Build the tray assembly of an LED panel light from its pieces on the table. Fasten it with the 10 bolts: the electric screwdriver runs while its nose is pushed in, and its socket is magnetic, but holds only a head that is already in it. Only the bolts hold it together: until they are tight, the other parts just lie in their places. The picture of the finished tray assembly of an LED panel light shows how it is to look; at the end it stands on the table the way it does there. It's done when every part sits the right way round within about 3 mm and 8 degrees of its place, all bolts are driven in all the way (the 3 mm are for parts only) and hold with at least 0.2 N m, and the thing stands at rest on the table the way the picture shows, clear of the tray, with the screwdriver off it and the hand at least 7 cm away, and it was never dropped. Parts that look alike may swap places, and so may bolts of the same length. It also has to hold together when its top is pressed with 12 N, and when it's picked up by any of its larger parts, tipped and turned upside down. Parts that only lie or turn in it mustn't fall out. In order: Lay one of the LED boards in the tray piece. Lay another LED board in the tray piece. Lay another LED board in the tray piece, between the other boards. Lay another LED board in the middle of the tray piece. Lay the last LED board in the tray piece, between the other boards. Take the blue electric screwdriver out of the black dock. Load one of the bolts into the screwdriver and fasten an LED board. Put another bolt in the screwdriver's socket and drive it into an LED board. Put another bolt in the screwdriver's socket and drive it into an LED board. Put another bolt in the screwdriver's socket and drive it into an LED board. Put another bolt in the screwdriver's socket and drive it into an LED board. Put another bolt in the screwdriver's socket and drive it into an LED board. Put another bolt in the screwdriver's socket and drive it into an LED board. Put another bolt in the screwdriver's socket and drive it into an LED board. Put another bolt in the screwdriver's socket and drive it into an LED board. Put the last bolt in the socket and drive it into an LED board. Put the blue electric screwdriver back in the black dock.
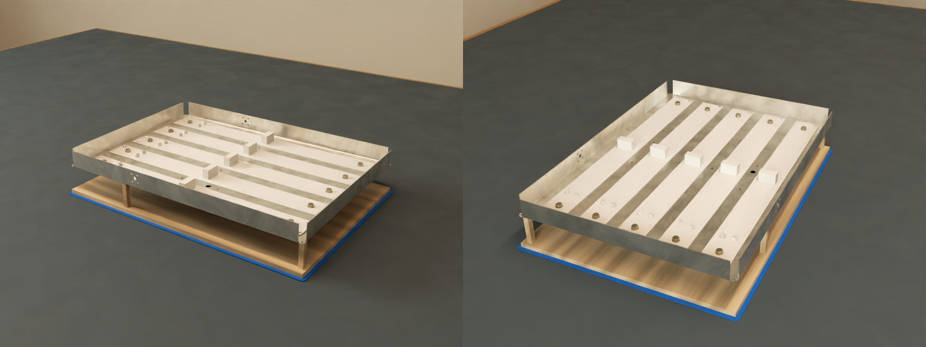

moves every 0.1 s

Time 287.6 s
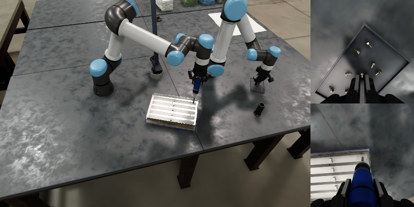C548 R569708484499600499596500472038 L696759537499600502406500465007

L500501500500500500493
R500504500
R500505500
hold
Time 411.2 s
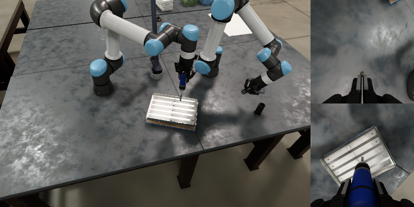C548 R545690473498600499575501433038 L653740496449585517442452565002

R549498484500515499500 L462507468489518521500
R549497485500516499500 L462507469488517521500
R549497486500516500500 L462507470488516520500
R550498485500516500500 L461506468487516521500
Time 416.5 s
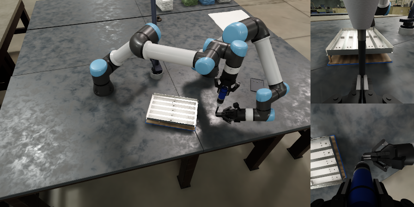C548 R600700455499600499592501460038 L603747454408530525527500596002

R500499500
hold
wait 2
L500500500500500500514
hold
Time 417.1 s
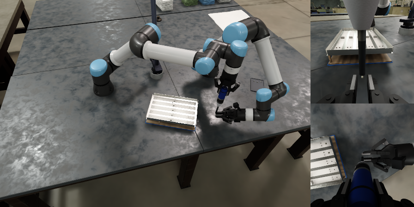C548 R600700455499600499592501460038 L603747454408530525527500596020

L500500500500500500491
R500496500
R500494500
R500493500
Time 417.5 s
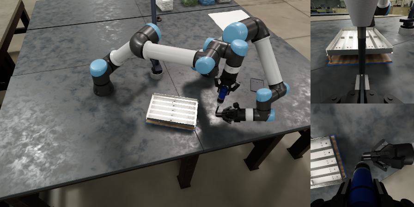C548 R600699455499600499592501460038 L603747454408530525527500596005

R500492500
R500490500
R500490500
R500491500
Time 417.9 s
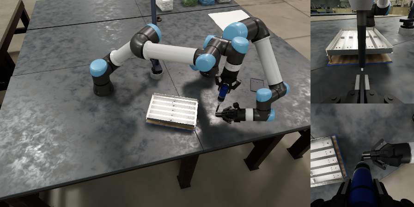C548 R600696455499600499592501460038 L603747454408530525527500596005

R500493500
R500495500
hold
hold
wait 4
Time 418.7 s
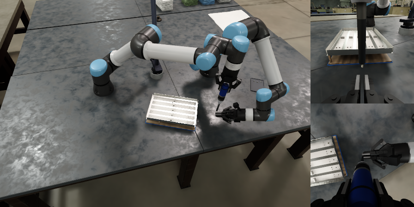C548 R600694455499600499592501460038 L603747454408530525527500596005

hold
hold
hold
hold
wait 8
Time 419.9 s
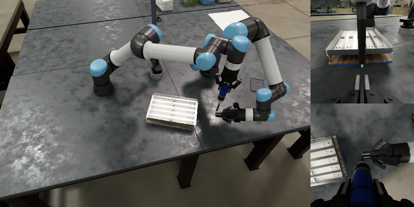C548 R600694455499600499592501460038 L603747454408530525527500596005

hold
hold
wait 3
L500500500500500500508
R498496501 L504500499
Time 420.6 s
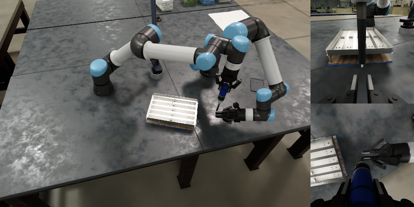C548 R600694455499600499592501460038 L603747454408530525527500596015

R494492502 L512500497500500500493
R487492504500499500500 L523501497502500499500
R478496505500497500500 L531501498504499497500
R467497508500496500500 L532500507509497494500
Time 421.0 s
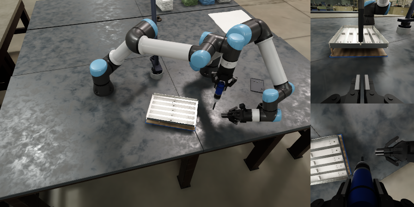C548 R592692457499600499593501463038 L614748453409532525525495597006

R455496510500496500500 L527498520515494489500
R450495512499495500500 L521498530519492486500
R453495511500495500500 L517499533520491485500
R461502510500496501500 L515499533521490484500
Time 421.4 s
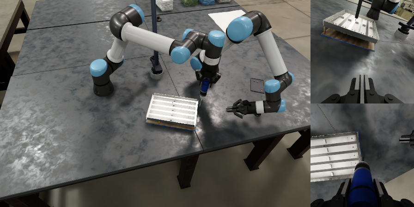C548 R572691462500600499595500469038 L623747466413542524509464593005

R469512508500496501500 L516498532521490484500
R479520506 L518499531520489484500
R491521503 L519499528519488484500
R497518502 L522498525520487484500
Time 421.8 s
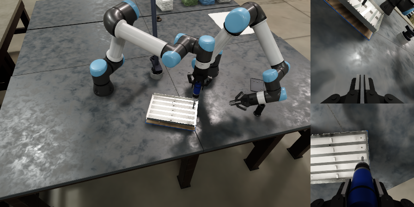C548 R565699464499600499596500472038 L630747478419553524485442580005

R499513501 L525499522519486484500
R500508500 L527499521519486484500
R501504500 L527499519518485485500
R501502500 L529498518517484485500
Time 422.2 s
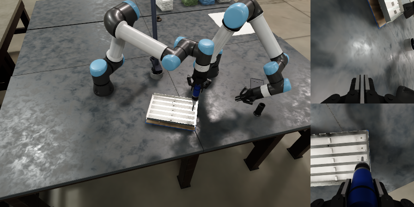C548 R565704465499600499596501472038 L643746488427565522451429550005

L529497518516484485500
L530497519516483484500
L529498519516483485500
L529498519515482485500
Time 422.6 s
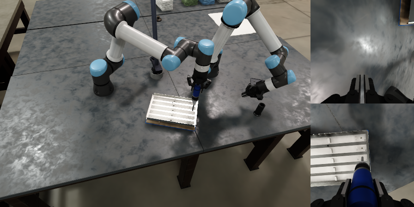C548 R565704464499600499596501472038 L656745496437575521427434517005

L529499519514481485500
L530499520514480485500
L529499520513480486500
L529498520512480485500
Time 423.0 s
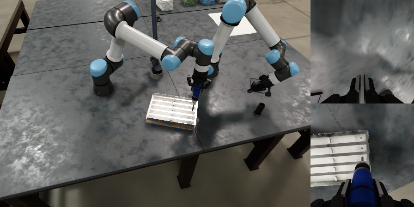C548 R565704464499600499596501472038 L668745504446582519416448485005

L529498520512479485500
L529498520511479486500
L529499519510478486500
L529498519509477486500
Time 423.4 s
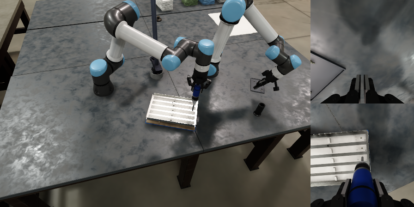C548 R565704464499600499596501472038 L682744513460590517420474446005

L528499519509478486500
L527499518508478487500
L526499516507479487500
L521505513505483490500
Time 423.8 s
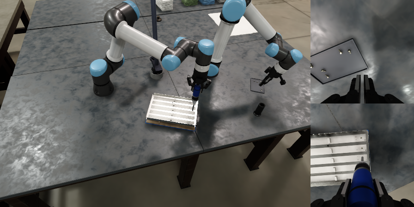C548 R565704464499600499596501472038 L694744521472595516439495421005

L516514510503488492500
L509518506502493495500
L504516502
L501512500
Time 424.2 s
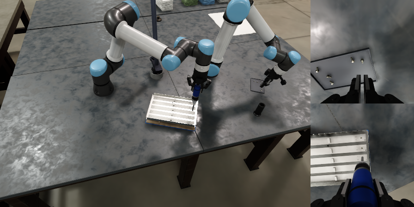C548 R565704464499600499596501472038 L697751523475596515446500416005

L499509500
L500504499
hold
L500500500
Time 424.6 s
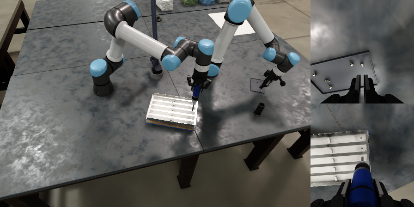C548 R565704464499600499596501472038 L697752523475596516446500416005

hold
hold
hold
hold
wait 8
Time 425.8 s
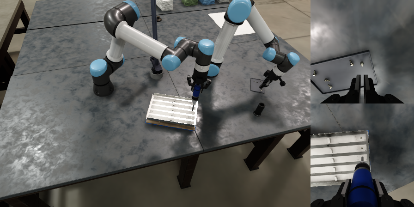C548 R565704464499600499596501472038 L697752523475596516446500416005

hold
hold
hold
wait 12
R500499500 L500501500
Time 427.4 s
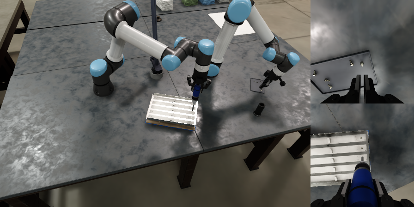C548 R565704464499600499596501472038 L697752523475596516446500416005

R500502497 L500505500
R499505495 L500509500
R499506496 L500511500
R500504499 L500510500
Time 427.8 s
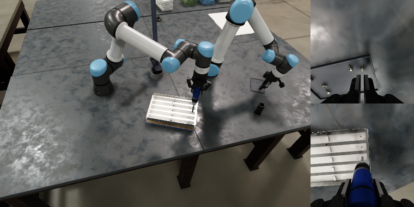C548 R565707463499600499596500472038 L697756523475596516446500416005

L500508500
L500505500
R500499500 L501504500
L501503499
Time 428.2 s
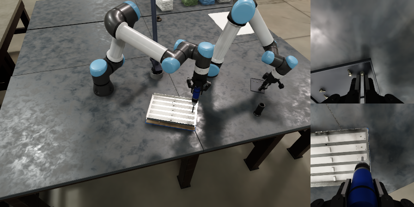C548 R565707463499600499596501472038 L697758523475596516446500416005

hold
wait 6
R500499500
R500500500
R501500501
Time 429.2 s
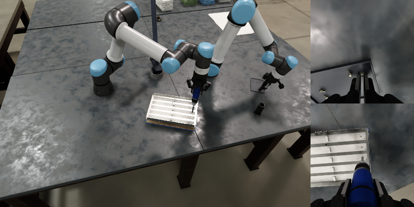C548 R565707463499600499596501472038 L698758523476596516446500416005

R501500501
R501500501
R501501501
R500501501
